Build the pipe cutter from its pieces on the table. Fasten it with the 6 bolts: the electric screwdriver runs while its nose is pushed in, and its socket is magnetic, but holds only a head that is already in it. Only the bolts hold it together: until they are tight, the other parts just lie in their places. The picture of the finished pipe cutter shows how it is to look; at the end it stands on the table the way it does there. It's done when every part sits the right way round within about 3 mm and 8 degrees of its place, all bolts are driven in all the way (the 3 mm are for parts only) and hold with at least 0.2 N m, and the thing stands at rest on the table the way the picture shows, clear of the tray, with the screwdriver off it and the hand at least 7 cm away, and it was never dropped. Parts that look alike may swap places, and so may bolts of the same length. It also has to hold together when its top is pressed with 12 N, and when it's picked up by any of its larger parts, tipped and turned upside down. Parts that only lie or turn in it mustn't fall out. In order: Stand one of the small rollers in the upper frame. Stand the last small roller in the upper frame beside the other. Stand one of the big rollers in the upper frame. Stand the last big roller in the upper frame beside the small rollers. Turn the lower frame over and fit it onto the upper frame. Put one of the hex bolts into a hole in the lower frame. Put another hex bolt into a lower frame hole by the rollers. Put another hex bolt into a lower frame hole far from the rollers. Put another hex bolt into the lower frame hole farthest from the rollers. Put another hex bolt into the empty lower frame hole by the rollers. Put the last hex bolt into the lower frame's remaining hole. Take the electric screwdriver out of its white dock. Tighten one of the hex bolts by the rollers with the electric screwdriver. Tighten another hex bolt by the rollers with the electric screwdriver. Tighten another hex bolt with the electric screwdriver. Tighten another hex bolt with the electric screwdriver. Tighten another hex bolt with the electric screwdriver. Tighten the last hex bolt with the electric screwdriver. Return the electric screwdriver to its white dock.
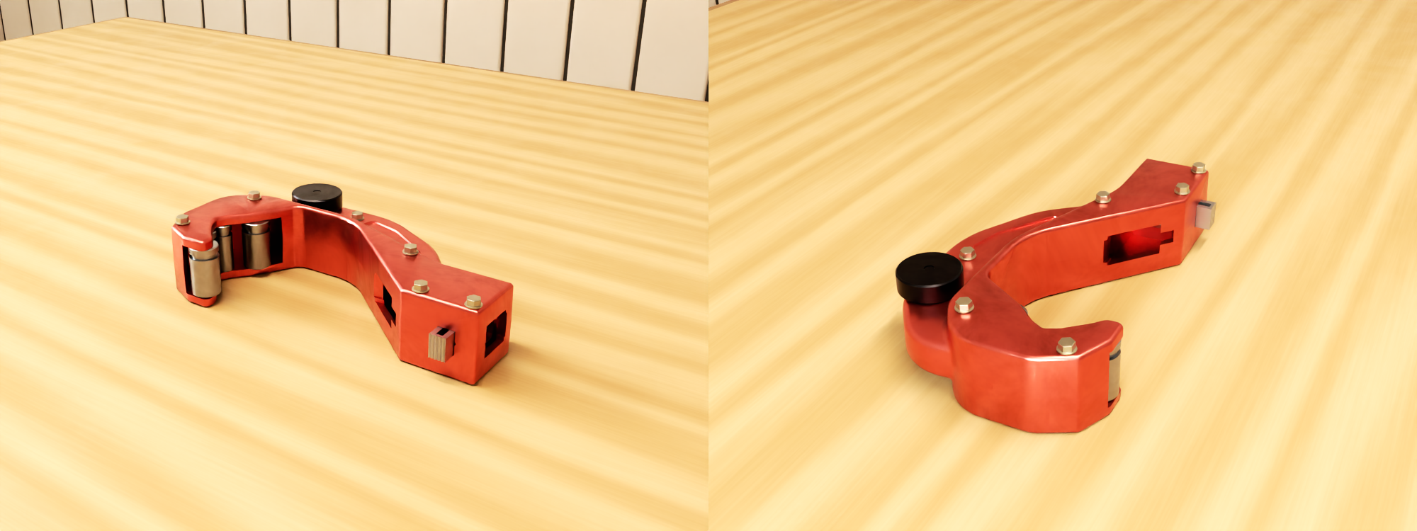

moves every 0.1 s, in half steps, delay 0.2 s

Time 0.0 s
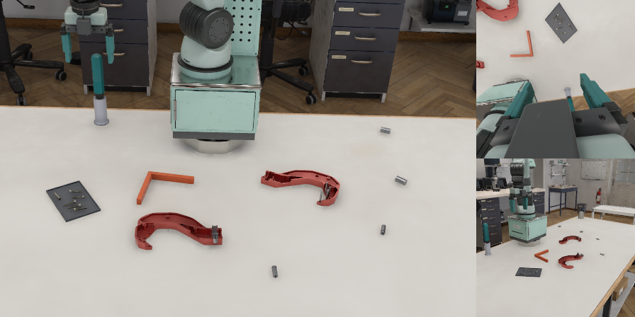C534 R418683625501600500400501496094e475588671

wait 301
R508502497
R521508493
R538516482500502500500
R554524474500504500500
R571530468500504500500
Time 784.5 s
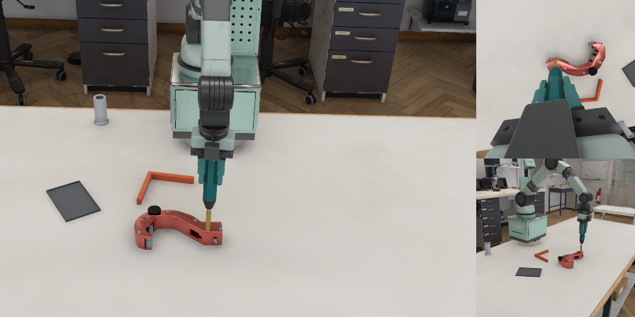C534 R498724557498600501400498503032e495613619

hold
hold
hold
hold
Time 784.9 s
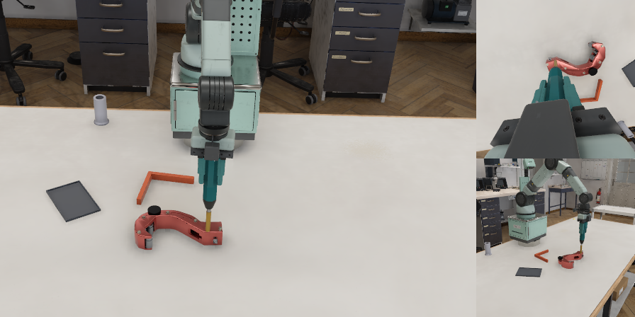C534 R498724557498600501400498503032e495613619

R505500496
R505498496
R505494496
hold
R505492496
hold
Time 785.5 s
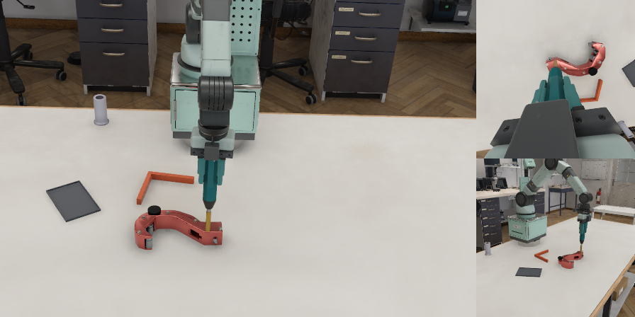C534 R498724557498600501400498503032e495613619

R503490497
R505490496
hold
R503494497
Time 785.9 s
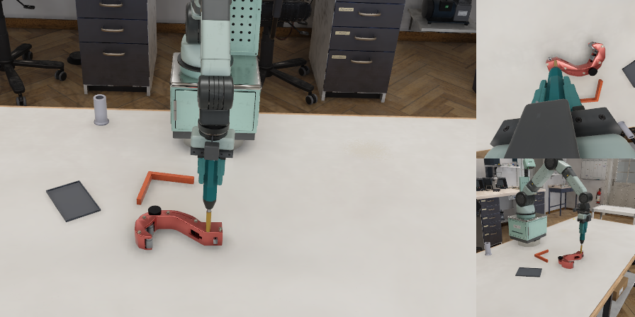C534 R498724557498600500400498503032e495612619

R500494500
R502492499
hold
hold
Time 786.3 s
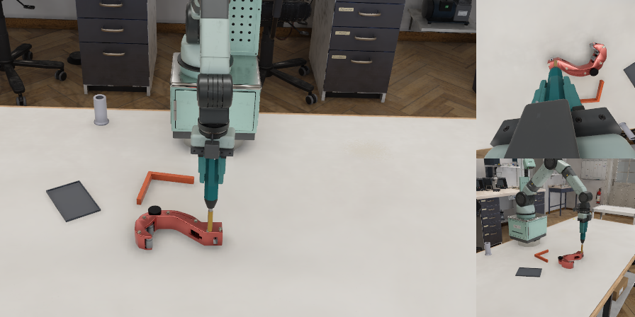C534 R499723556500600500400500503032e494612620

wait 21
R500496500
R503484501
R505472502
R516472503
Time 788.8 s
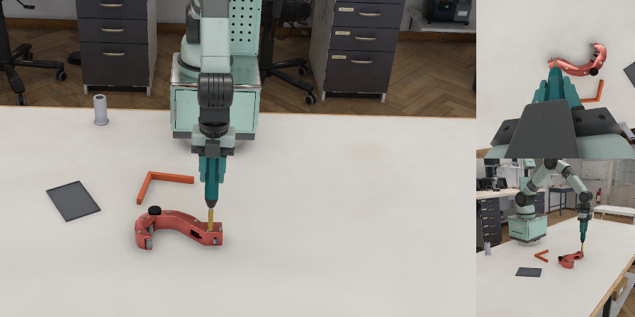C534 R499722556500600500400500503032e494612620

R529482504
R531494504
R520506503
R510508503
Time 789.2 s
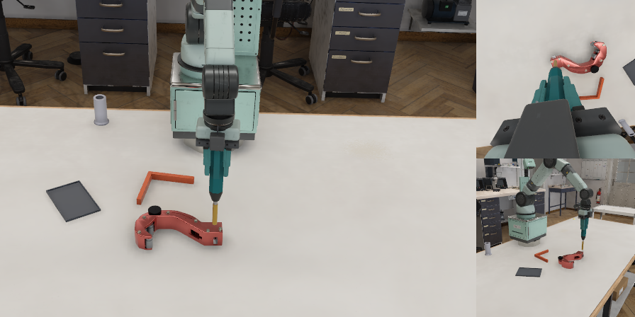C534 R502718557500600500400500503032e496610622

R503504501
hold
hold
R500496500
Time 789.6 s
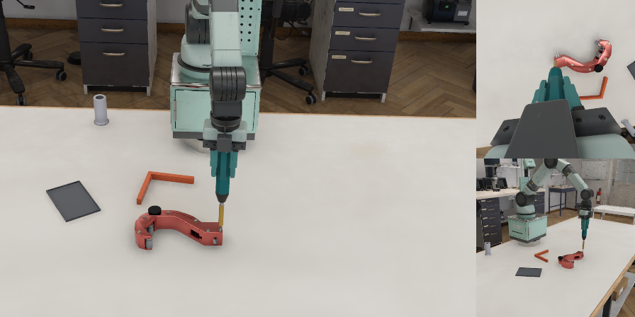C534 R505719558500600500400500503032e497610622

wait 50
R500500500
R501504502
R501506502
R501508502
R501510502
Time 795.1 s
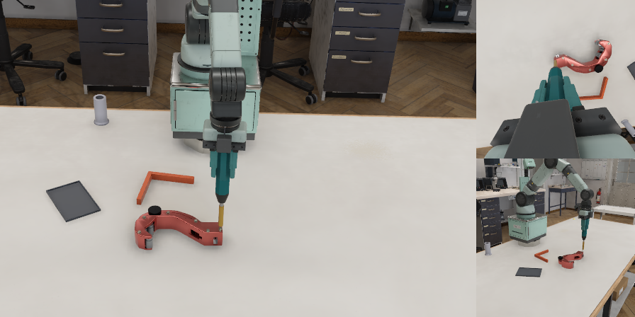C534 R505719558500600499400500503032e497610622

R500508500
R500506500
R500506500
R501508502
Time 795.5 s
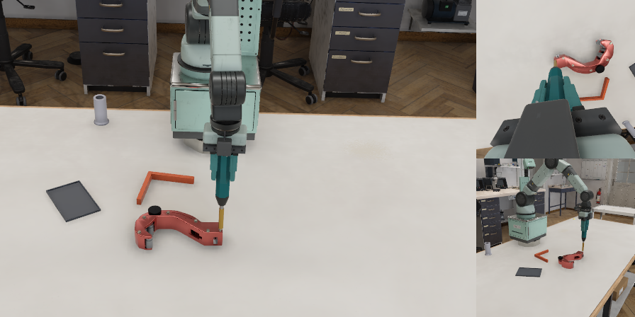C534 R505722558500600500400500503032e497611621

R500504500
R499506503
hold
hold
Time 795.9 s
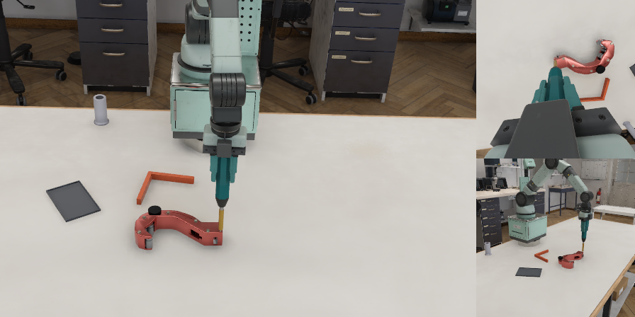C534 R505723558500600499400500503032e497611620

hold
hold
hold
hold
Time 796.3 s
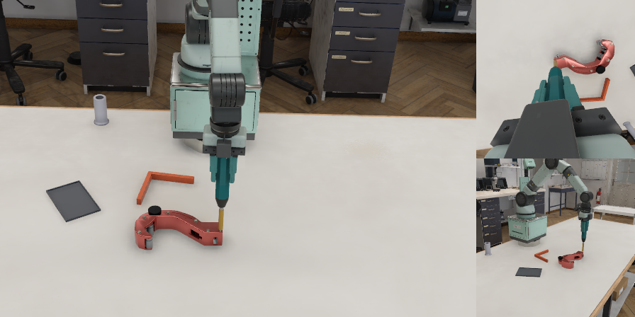C534 R505723558500600499400500503032e497611620

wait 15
R501508502
R501512502
R501514502
R501516502
R501516502
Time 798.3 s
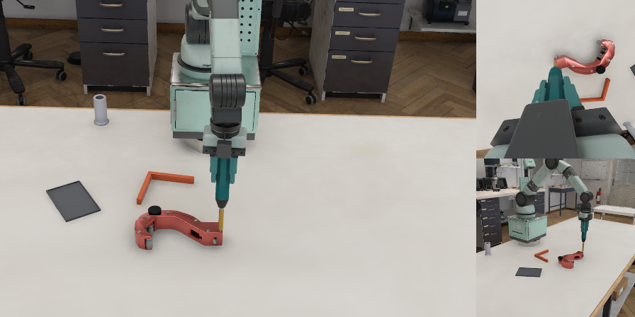C534 R505723558500600499400500503032e498612620

R501518502
hold
R499520503
hold
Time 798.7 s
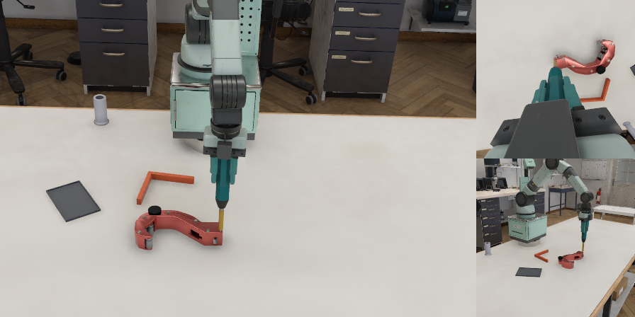C534 R506724558500600500400500503032e498612620

hold
hold
R501520502
hold
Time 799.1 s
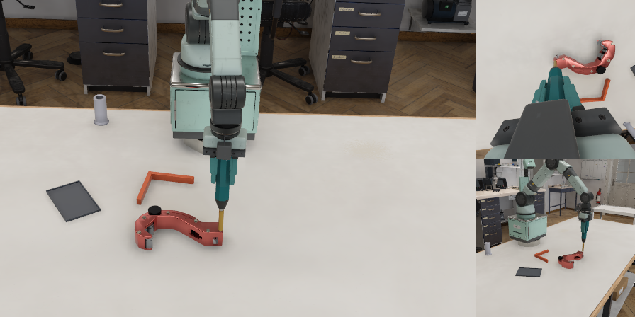C534 R505724558500600500400500503032e498612620

hold
hold
R499520504
hold
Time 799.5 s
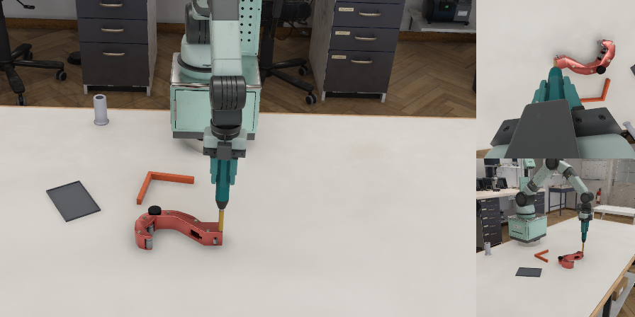C534 R506724558500600500400500503032e498612619

R501520502
R501520502
hold
hold
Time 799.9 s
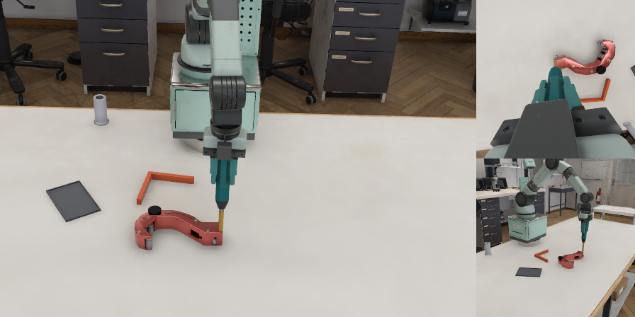C534 R506724558500600500400500503032e498612619

hold
R499520503
hold
hold
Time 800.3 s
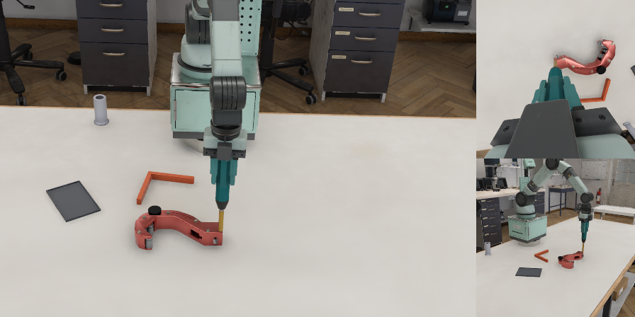C534 R506724558500600500400500503032e498612619

R501520502
hold
hold
R499520504
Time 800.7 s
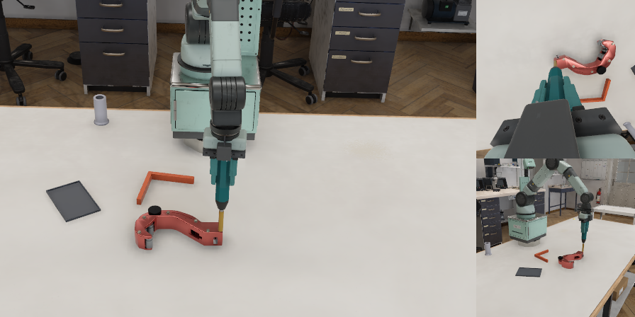C534 R505725558500600500400500503032e498613619

hold
R501520502
R501520502
hold
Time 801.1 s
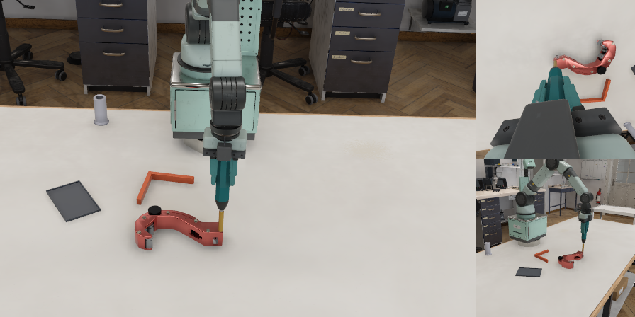C534 R505725558500600500400500503032e498612619

hold
R499520503
hold
R501520502
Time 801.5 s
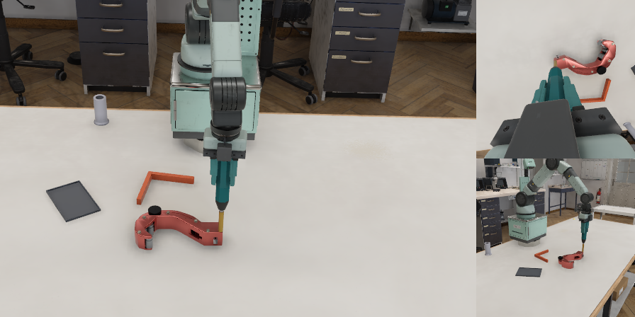C534 R506725558500600500400500503032e498613619

hold
R501520502
hold
R499522504
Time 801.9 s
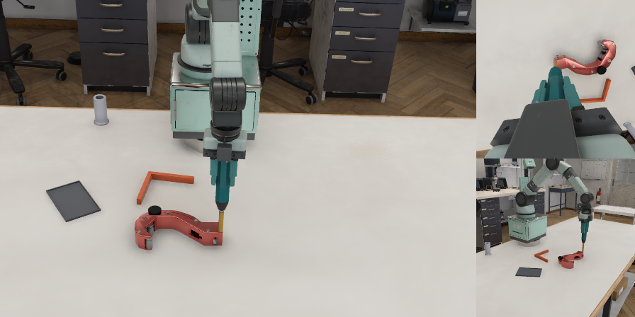C534 R506725558500600500400500502032e498613619

hold
hold
hold
hold
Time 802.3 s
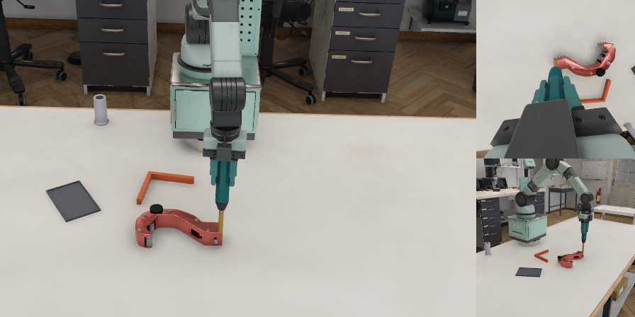C534 R505725558500600499400500503032e498613619

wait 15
R501518504
R505512502
R510508503
R509502501
R509498501
R509498501
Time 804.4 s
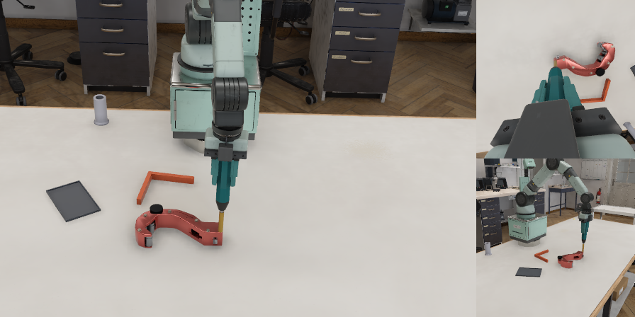C534 R506725558498600499400498503032e499613619

R508498499
hold
hold
hold
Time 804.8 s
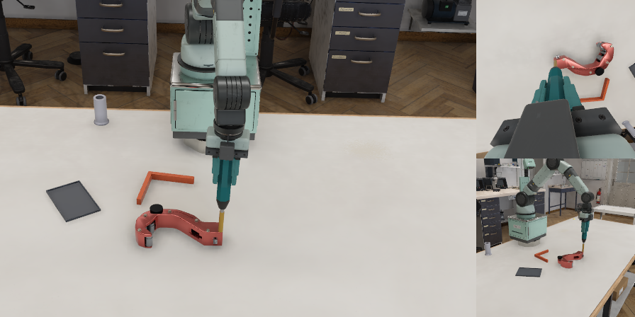C534 R506724558497600500400497503032e499612620

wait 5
R506498500
R508496499
R508494497
hold
R506492498
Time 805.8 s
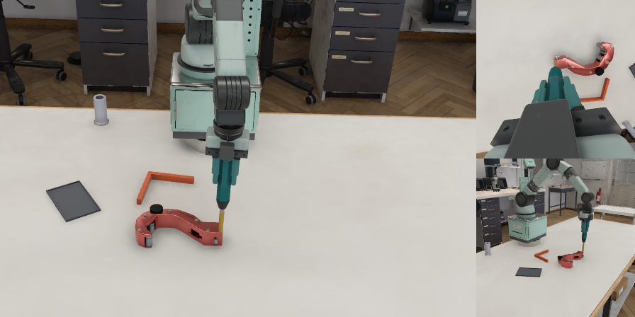C534 R506724558497600500400497503032e499612619

R506490498
R506490498
hold
R506490498
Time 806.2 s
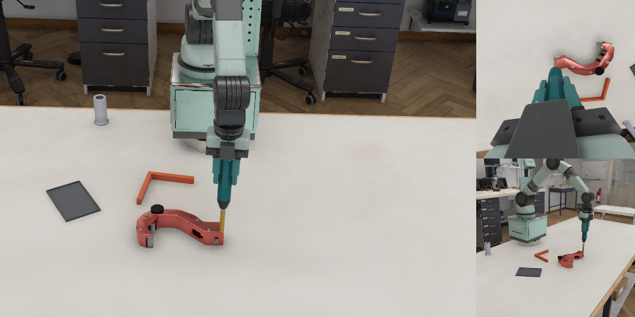C534 R507724558498600500400498503032e499612619

R505490496
R505490496
R506490498
hold
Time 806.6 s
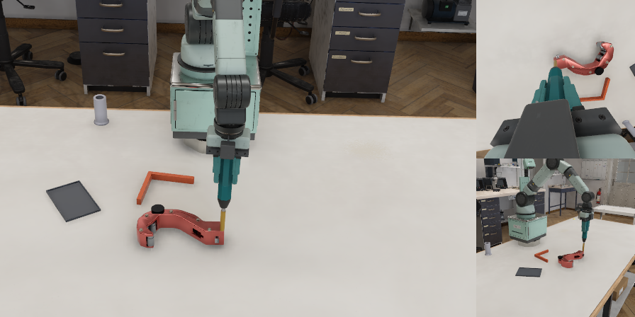C534 R507723557498600500400498503032e499612620

hold
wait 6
R504496499
R504498499
R504498499
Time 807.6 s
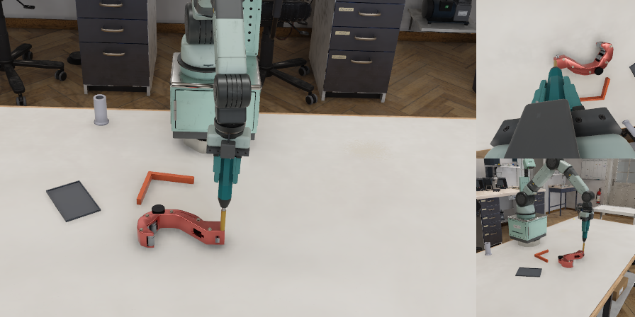C534 R507723557498600500400498503032e499612620

R504498499
hold
R504498499
R504498499
